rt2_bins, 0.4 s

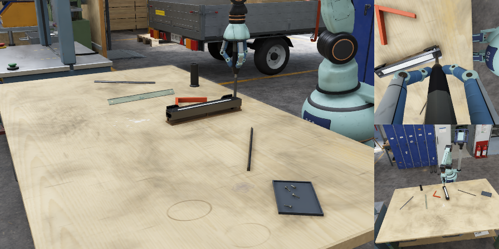R 325 -139 184, 0 1 -100, -71 71 1, 24, tips 0 -19 145, 20 9 146, -15 11 145. Base. Camera 1169 1115 489, -42 -84 -34, -89 46 -1

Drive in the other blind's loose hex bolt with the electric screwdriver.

0 128 128 123 128 128 128 239 128 128 128 128 128 128 128 128 128 128 128 128
